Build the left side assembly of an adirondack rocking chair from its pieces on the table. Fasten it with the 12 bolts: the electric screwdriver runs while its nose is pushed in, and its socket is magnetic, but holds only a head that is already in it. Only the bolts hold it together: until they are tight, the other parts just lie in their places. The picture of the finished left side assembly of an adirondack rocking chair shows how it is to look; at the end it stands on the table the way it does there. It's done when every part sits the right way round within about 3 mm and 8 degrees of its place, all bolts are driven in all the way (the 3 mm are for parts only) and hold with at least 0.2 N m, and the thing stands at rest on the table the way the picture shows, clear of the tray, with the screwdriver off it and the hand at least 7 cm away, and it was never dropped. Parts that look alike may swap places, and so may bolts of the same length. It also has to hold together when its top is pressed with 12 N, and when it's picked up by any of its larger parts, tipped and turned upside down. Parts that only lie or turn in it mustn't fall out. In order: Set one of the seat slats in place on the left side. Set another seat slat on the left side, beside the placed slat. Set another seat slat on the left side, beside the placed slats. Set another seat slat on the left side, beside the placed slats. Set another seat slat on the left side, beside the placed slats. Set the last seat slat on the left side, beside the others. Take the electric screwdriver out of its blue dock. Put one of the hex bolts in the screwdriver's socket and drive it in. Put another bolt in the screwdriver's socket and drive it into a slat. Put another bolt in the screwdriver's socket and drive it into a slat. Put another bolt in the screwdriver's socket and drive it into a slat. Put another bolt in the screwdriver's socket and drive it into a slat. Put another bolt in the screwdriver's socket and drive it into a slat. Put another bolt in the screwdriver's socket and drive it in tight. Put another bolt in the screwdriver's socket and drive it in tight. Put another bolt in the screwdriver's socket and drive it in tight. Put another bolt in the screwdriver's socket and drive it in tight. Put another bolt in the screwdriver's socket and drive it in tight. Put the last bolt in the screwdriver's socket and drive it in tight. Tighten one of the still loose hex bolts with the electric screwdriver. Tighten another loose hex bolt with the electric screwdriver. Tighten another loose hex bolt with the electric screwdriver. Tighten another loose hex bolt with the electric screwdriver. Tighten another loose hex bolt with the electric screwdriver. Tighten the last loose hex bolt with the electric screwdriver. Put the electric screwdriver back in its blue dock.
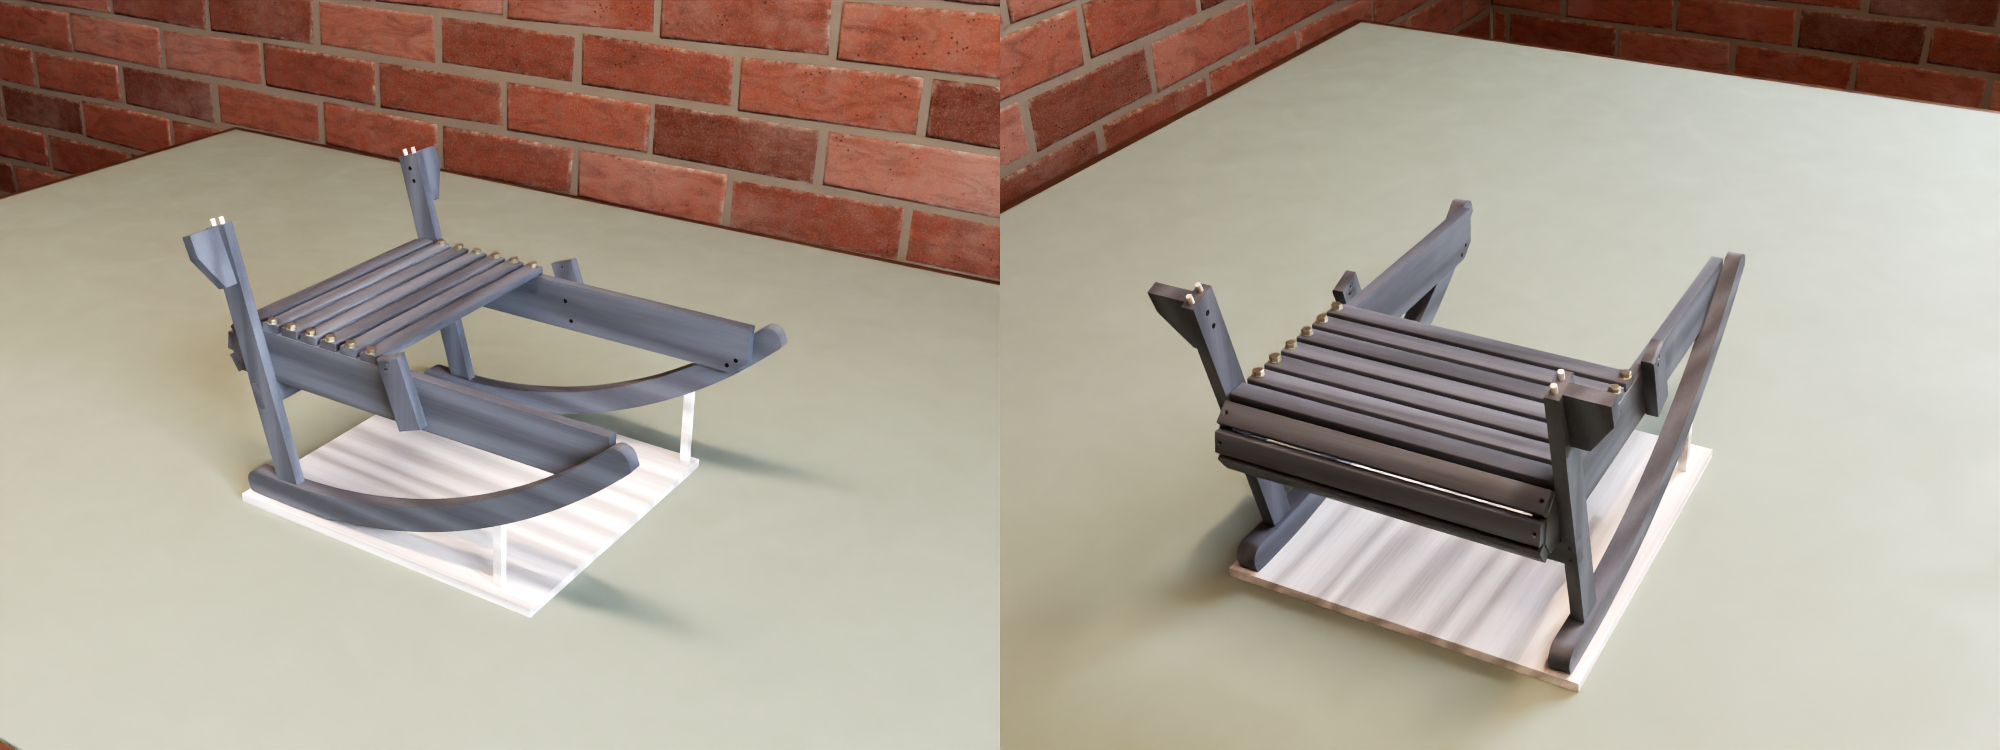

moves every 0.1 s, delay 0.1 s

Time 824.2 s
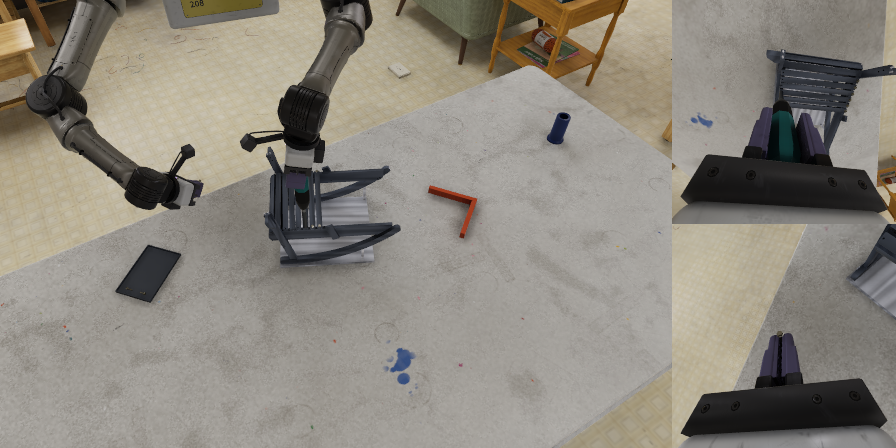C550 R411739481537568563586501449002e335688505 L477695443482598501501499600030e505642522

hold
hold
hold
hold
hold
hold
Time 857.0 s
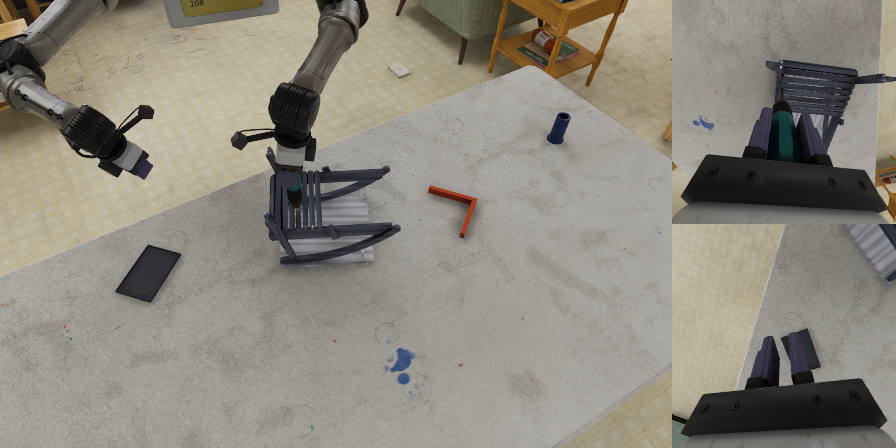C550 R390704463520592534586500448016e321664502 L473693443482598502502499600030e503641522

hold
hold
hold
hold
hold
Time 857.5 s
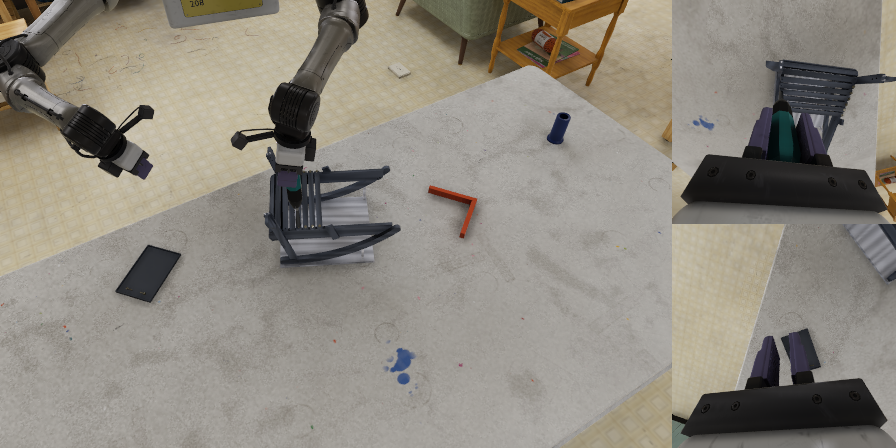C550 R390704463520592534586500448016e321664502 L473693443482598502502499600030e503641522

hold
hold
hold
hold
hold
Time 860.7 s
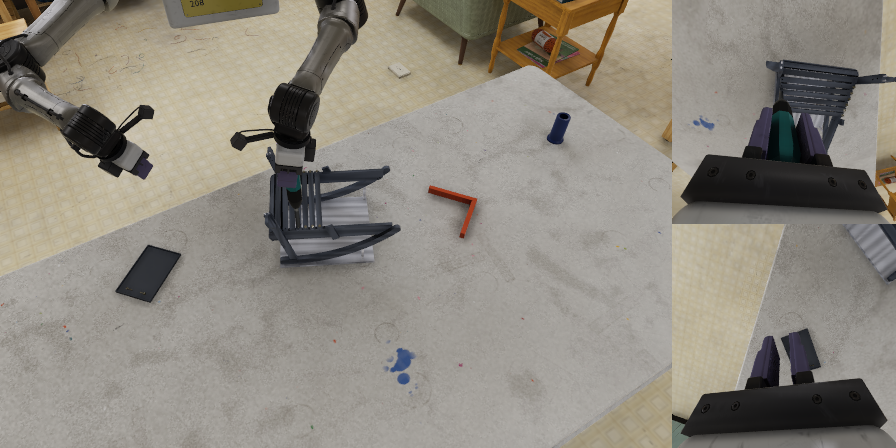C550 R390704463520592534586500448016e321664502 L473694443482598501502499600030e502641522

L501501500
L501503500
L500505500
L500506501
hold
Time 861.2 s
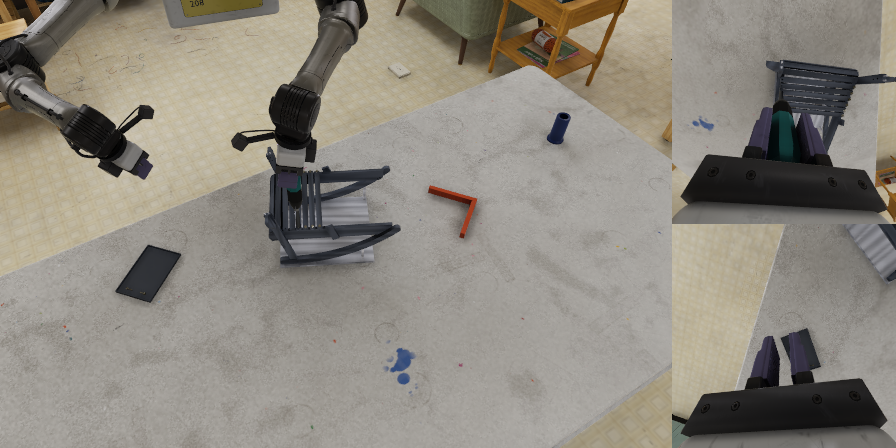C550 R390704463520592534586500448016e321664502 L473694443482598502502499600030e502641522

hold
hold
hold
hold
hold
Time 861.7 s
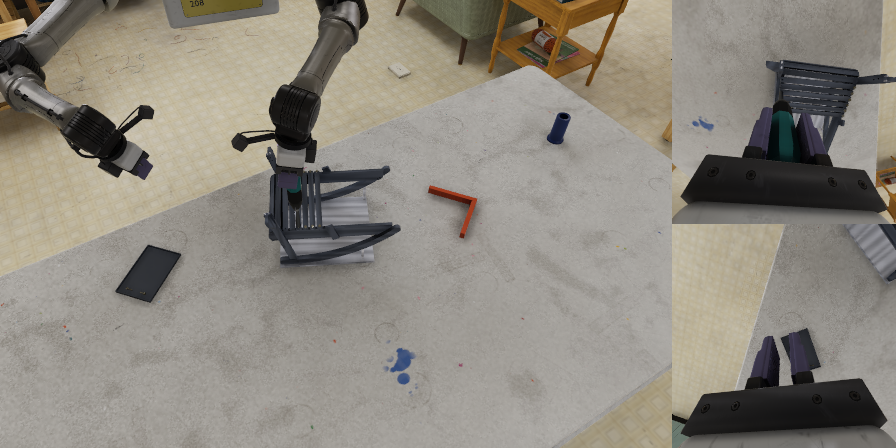C550 R390704463520592534586500448016e321664502 L473694443482598502502499600030e503641522

hold
hold
hold
hold
hold
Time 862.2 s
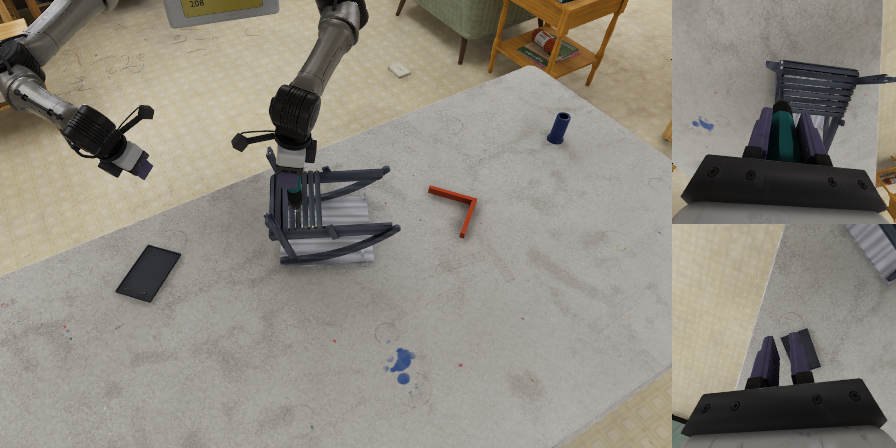C550 R390704463520592534586500448016e321664502 L473694443482598501502499600030e503641522

L500503500
L500501500
L500499501
hold
hold
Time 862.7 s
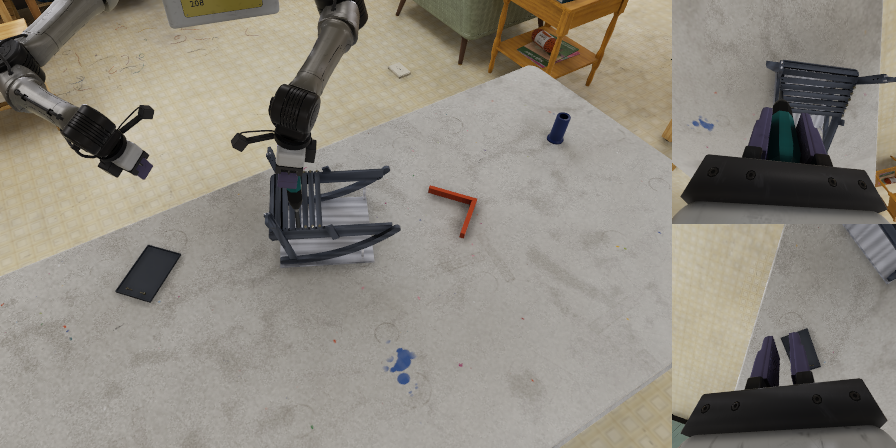C550 R390704463520592534586500448016e321664502 L473694443482598501502499600030e503641522

hold
hold
hold
hold
hold
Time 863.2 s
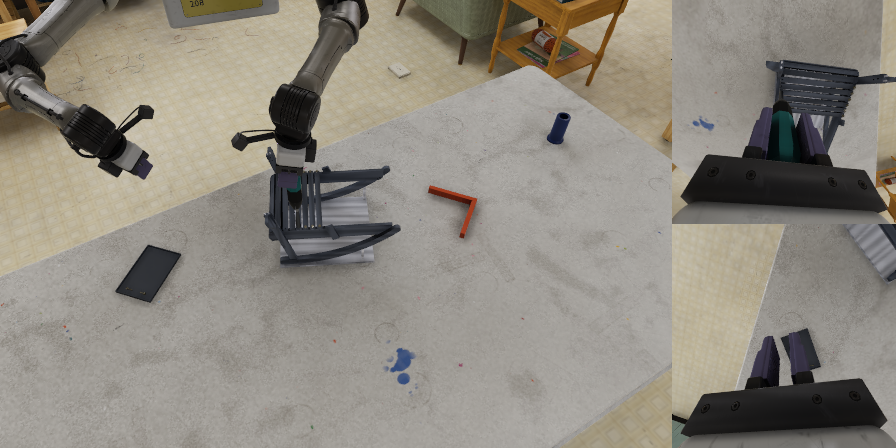C550 R390704463520592534586500448016e321664502 L473694443482598501502499600030e503641522

hold
hold
hold
hold
hold
hold
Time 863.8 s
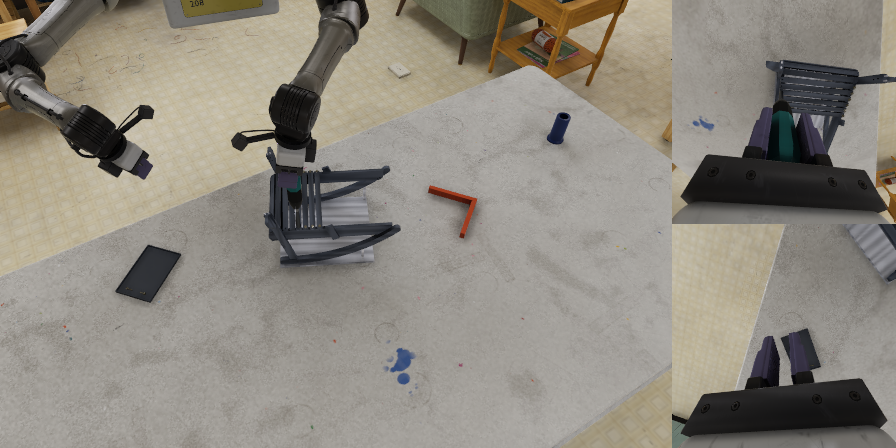C550 R390704463520592534586500448016e321664502 L473694443482598501502499600030e503641522

L500502500
L500503501
L499505501
L499505501
L499505501
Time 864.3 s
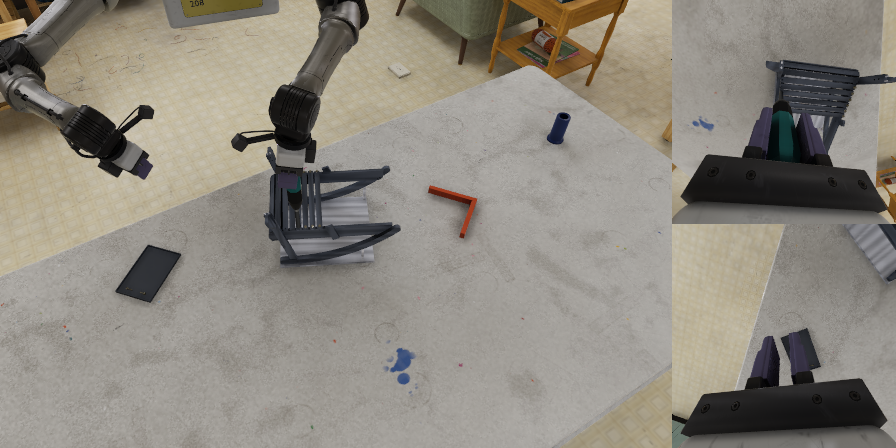C550 R390704463520592534586500448016e321664502 L473695443482598501502499600030e503641522

hold
L500504501
hold
hold
L500504501
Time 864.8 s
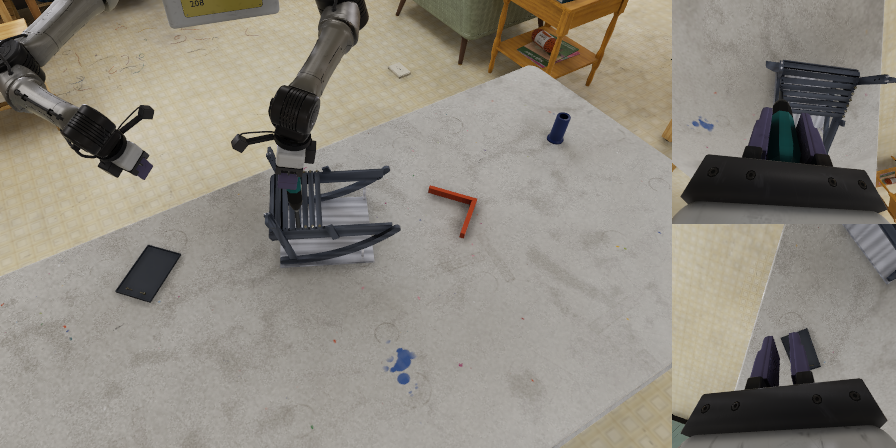C550 R390704463520592534586500448016e321664502 L473695443482598501502499600030e503641522

hold
hold
hold
hold
hold
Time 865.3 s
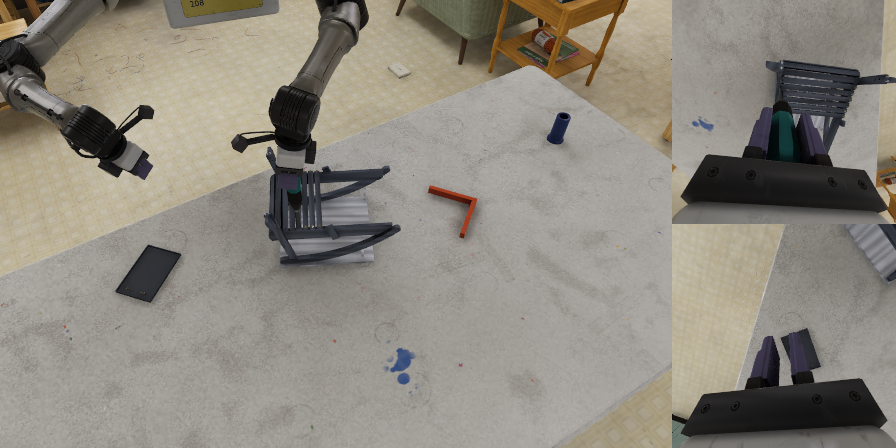C550 R390704463520592534586500448016e321664502 L473695443482598501502499600030e503642522

hold
L500504501
hold
hold
L500504501
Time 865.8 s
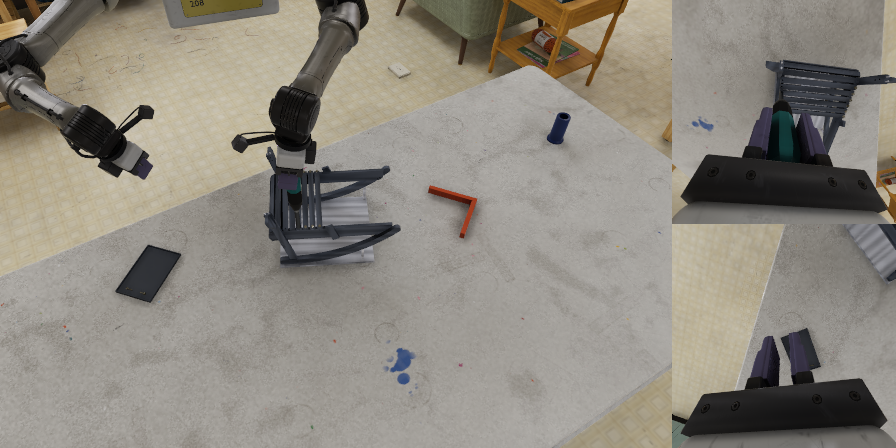C550 R390704463520592534586500448016e321664502 L473695443482598501502499600030e503642522

hold
hold
hold
hold
hold
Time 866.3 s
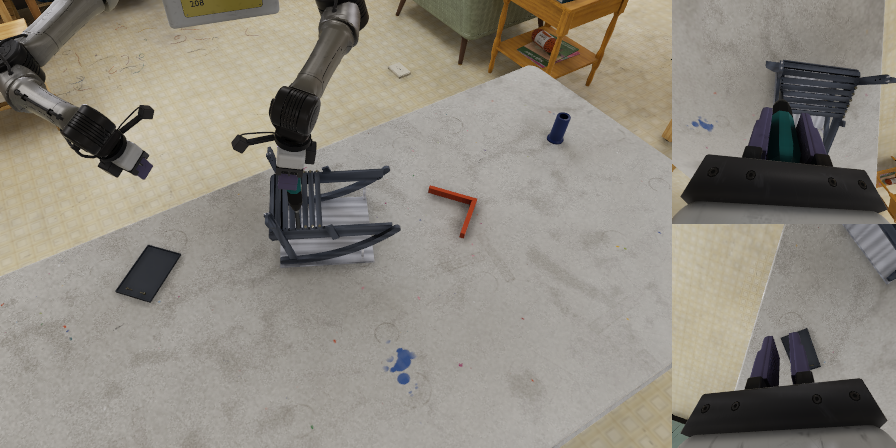C550 R390704463520592534586500448016e321664502 L473695443482598501502499600030e503642522

L500504501
hold
hold
hold
L500502501
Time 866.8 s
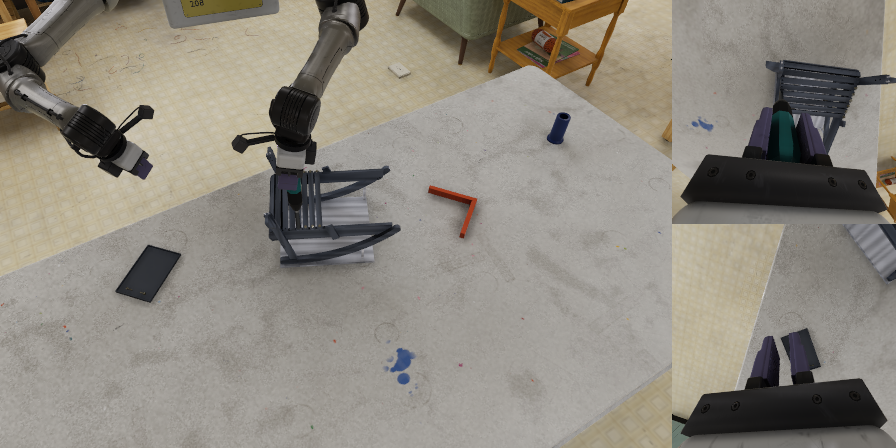C550 R390704463520592534586500448016e321664502 L473695443482598501501499600030e503642522

L499500500
L500499500
L500499501
L500500501
hold
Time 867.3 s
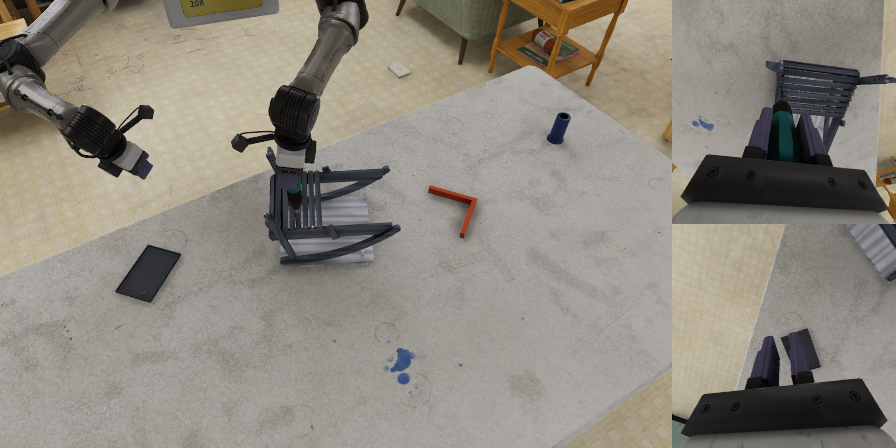C550 R390704463520592534586500448016e321664502 L473695443482598501502499600030e503641522

hold
hold
hold
hold
hold
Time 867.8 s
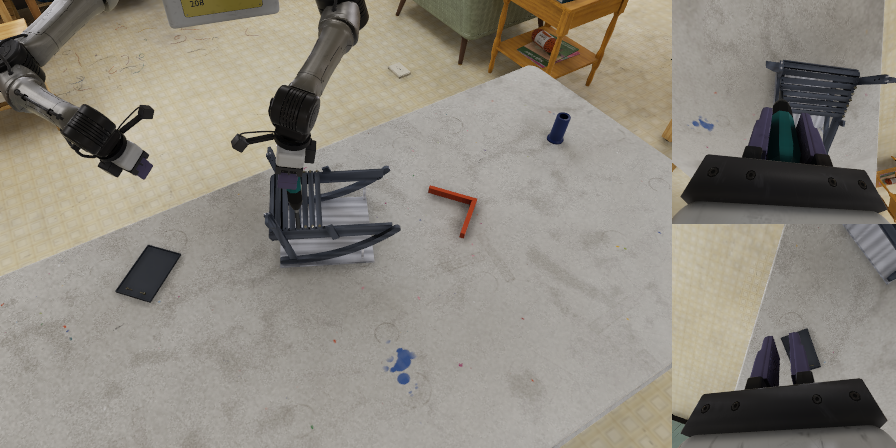C550 R390704463520592534586500448016e321664502 L473695443482598501502499600030e503641522

hold
hold
hold
hold
hold
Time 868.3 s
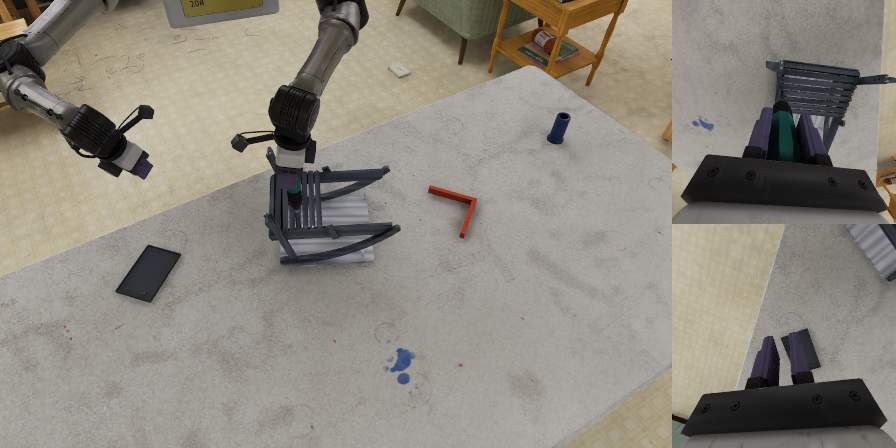C550 R390704463520592534586500448016e321664502 L473695443482598501502499600030e503641522

hold
hold
hold
hold
hold
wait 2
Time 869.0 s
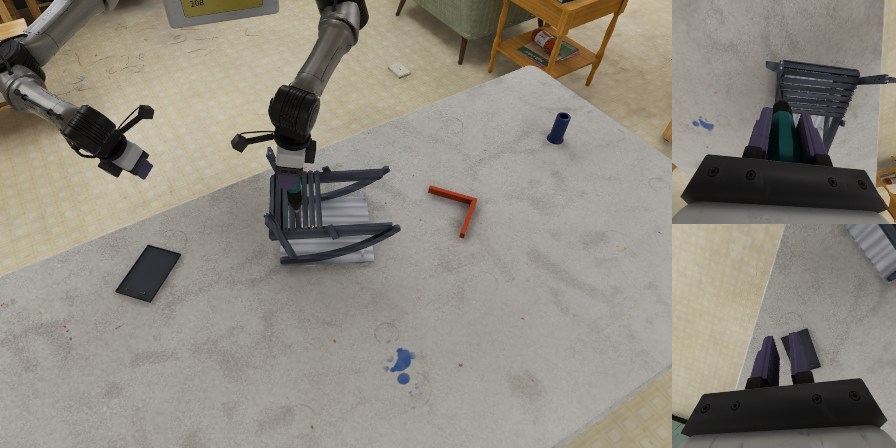C550 R390704463520592534586500448016e321664502 L473695443482598501502499600030e503641522

hold
hold
hold
hold
hold
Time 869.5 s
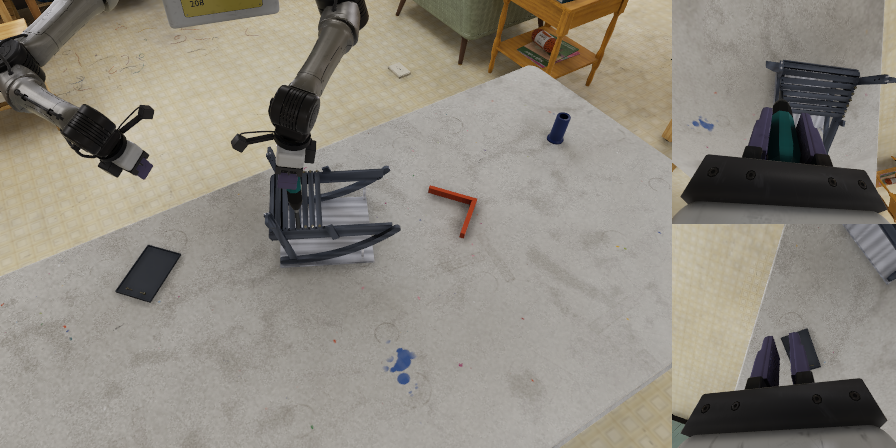C550 R390704463520592534586500448016e321664502 L473695443482598501502499600030e503641522

hold
hold
hold
hold
hold
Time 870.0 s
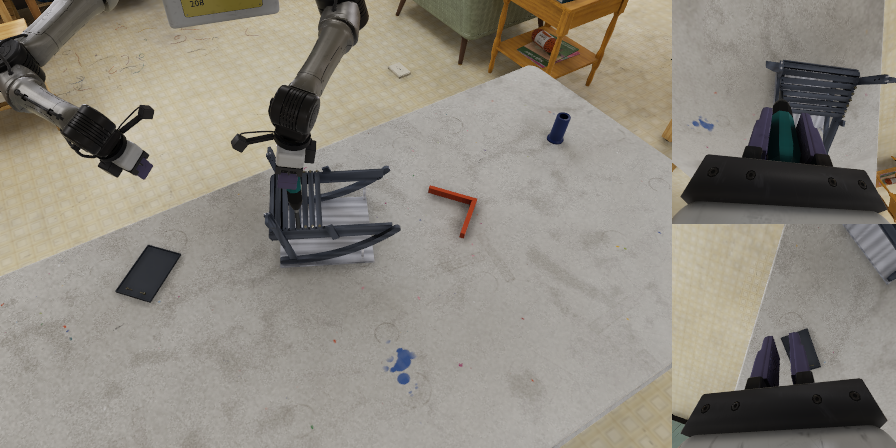C550 R390704463520592534586500448016e321664502 L473695443482598501502499600030e503641522

hold
hold
hold
hold
hold
hold
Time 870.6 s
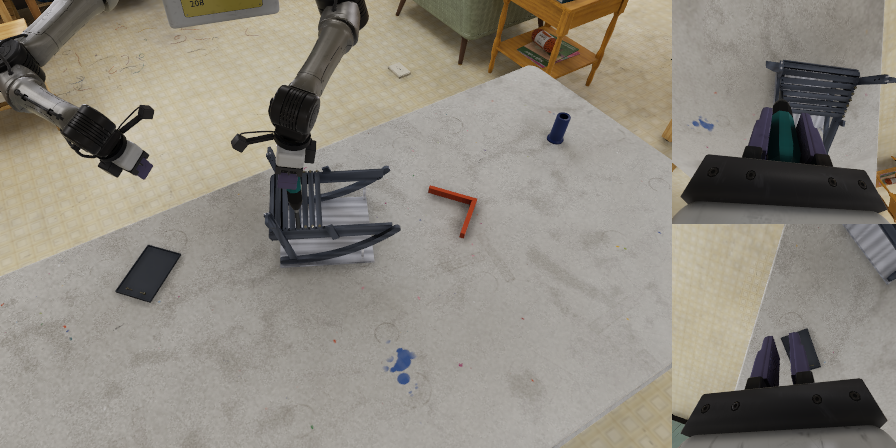C550 R390704463520592534586500448016e321664502 L473695443482598501502499600030e503641522

hold
hold
hold
hold
hold
L500500501500500500500
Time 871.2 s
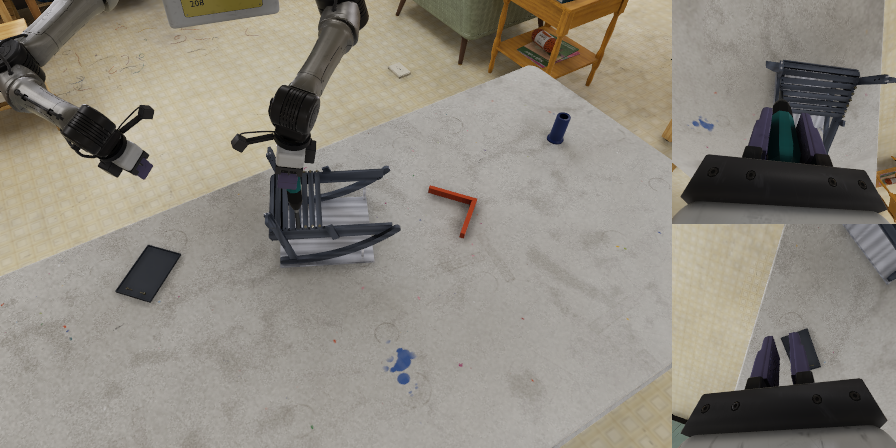C550 R390704463520592534586500448016e321664502 L473695443482598501502499600030e503641522

L500500502499500500500
L499500504497500499500
L498501507495500499500
L498501510492500498500
L497502512491500498500
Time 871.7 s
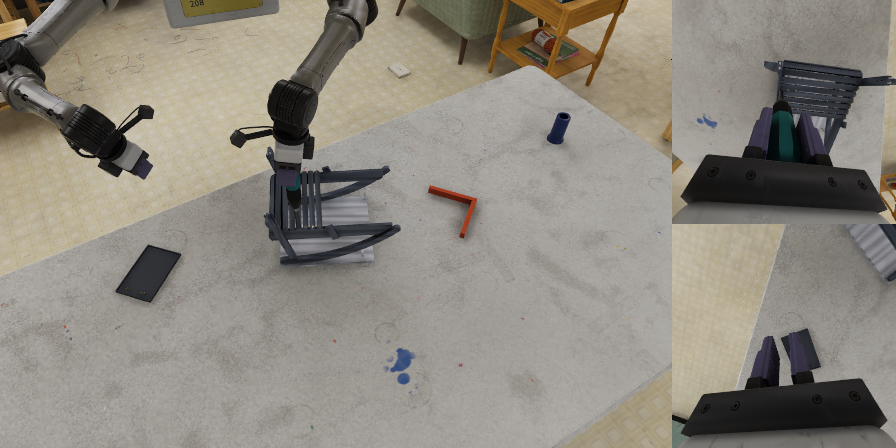C550 R390704463520592534586500448016e321664502 L472695446485599493501507600030e511638525

L498502513490500498500e523486511
L498502513491501498500
L498502512491500498500
L498503512491500498500
L498504512491500498500
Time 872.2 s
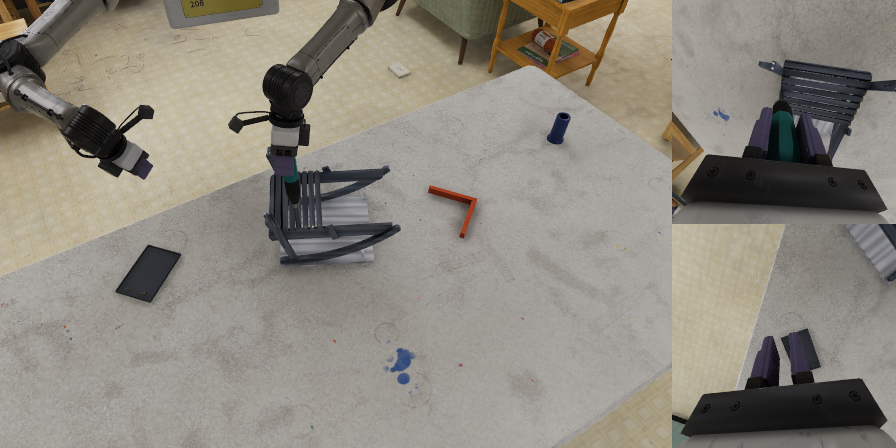C550 R390704463520592534586500448016e321664502 L471696453488596477502524597030e520632529

L498504512491500497500
L498505512491500497500
L498506511491500497500
L498505511492500498500
L499505510492500498500
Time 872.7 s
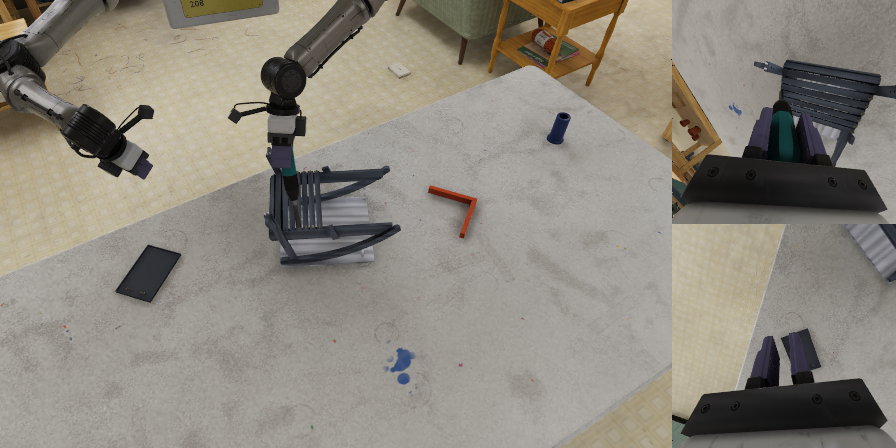C550 R390704463520592534586500448016e321664502 L469699460492590457504543590030e526627534

L499504508494500498500e501495502
L500502504497500499500
L500499502
L500497501500499499500
L497495504
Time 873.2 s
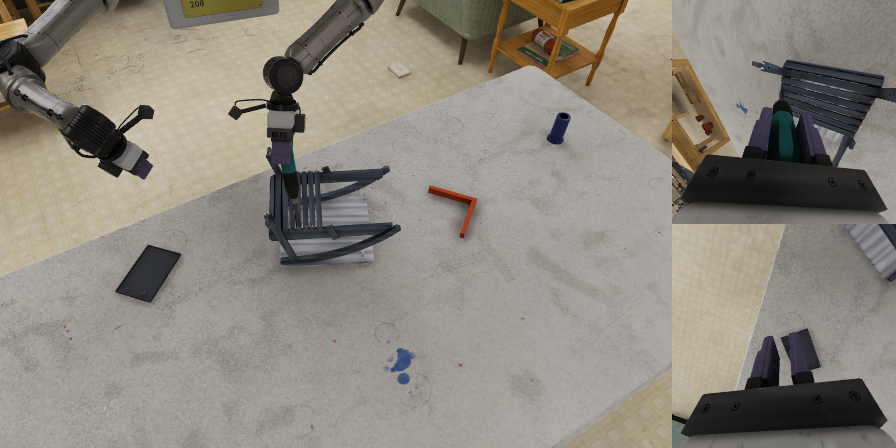C550 R390704463520592534586500448016e321664502 L469699463494587452504549587030e527626535

L493494507
L490494510
L489494511
L490495509
L493496506
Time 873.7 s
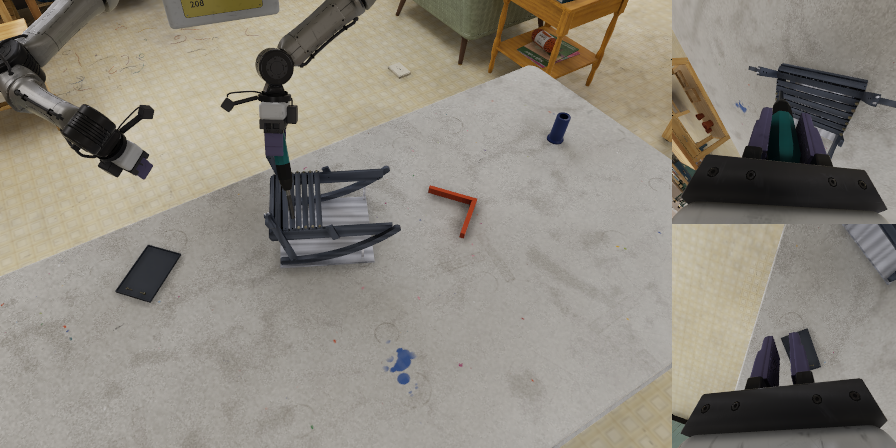C550 R390704463520592534586500448016e321664502 L464697468494587452504549587030e526623535

L496498503
hold
hold
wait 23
L498498502500501500500
L494497504500502500500
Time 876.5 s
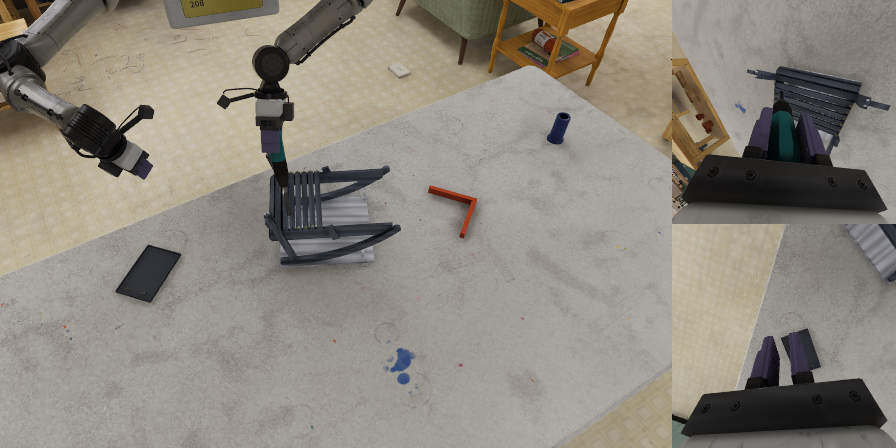C550 R390704463520592534586500448016e321664502 L463697469494587452504549587030e526623535

L488495507500503499500
L481494511500504499500e490492497
L473492516501507499500
L467490521502510499500
L466488523502513498500
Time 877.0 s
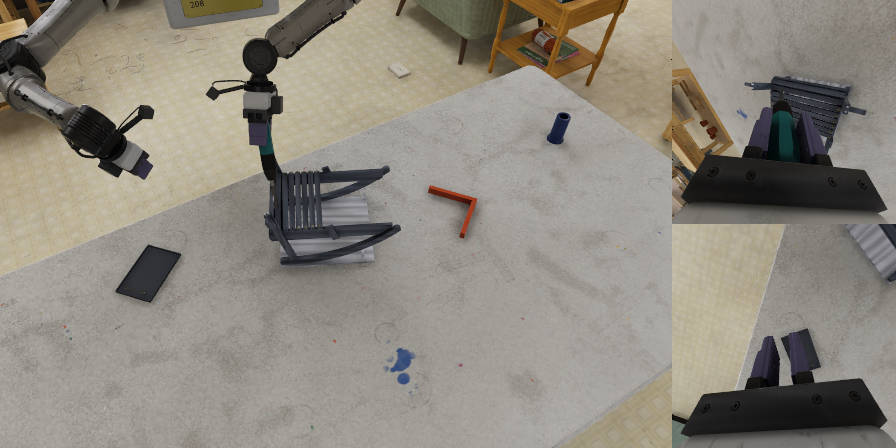C550 R390704463520592534586500448016e321664502 L453694475491588454513547587030e521619533

L468488524502515498500e486487497
L470487526502517497500
L471486528502519497500
L474486530502521497500
L478485529501523497500
